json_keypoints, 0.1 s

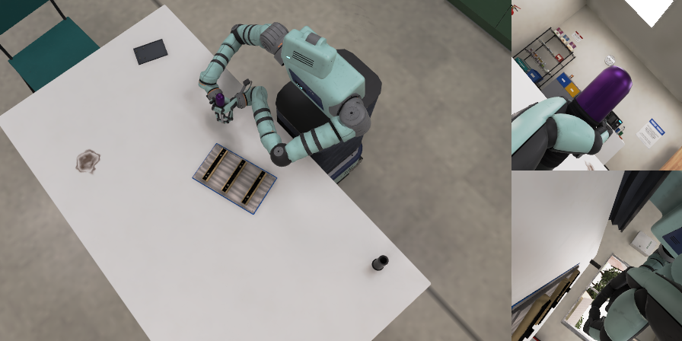R 432 -186 88, 76 62 -22, -63 77 0, 0, tips 15 34 90, 16 44 91, 5 37 59. L 452 -220 264, 57 -81 17, -81 -59 -8, 0, tips 30 -51 88, 16 -29 66, 4 -26 64. Base. Camera 830 636 1909, -19 -29 -94, -76 64 -5
{"right": {"points": [341.1, -260.2, 114.1, 438.1, -193.7, 88.1, 425.5, -178.2, 88.2], "thumb": [14.5, 34.0, 89.5], "index": [15.9, 44.3, 91.1], "middle": [5.4, 36.7, 58.7]}, "left": {"points": [384.2, -123.2, 242.7, 444.2, -225.7, 262.8, 460.3, -214.0, 264.4], "thumb": [29.6, -50.9, 87.8], "index": [16.4, -29.0, 66.4], "middle": [4.3, -25.7, 63.6]}, "base": [0.0, 0.0, 0.000]}

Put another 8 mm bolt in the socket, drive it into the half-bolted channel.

{"right": {"points": [340.9, -260.2, 114.2, 438.0, -193.8, 88.2, 425.3, -178.3, 88.3], "thumb": [14.5, 34.7, 88.7], "index": [15.7, 43.6, 90.9], "middle": [5.3, 37.0, 58.1]}, "left": {"points": [384.0, -123.1, 243.8, 444.0, -225.6, 263.3, 460.2, -213.9, 264.9], "thumb": [28.6, -61.8, 81.6], "index": [17.1, -36.2, 41.5], "middle": [5.2, -38.7, 44.6]}, "base": [0.0, -0.2, 0.000]}
